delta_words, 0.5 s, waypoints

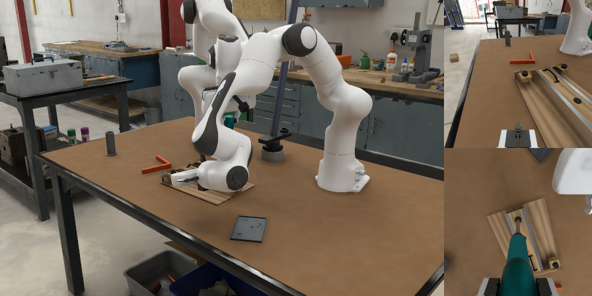R 20 407 1471, 0 100 0, -86 0 -50, 35. L -100 550 1342, -48 28 83, 86 0 50, 2. Camera 686, 0 33 95, 100 1 0

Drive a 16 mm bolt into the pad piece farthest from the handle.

R left 1 down 3 away 1 tipaway 0 close 34 L right 0 close 2
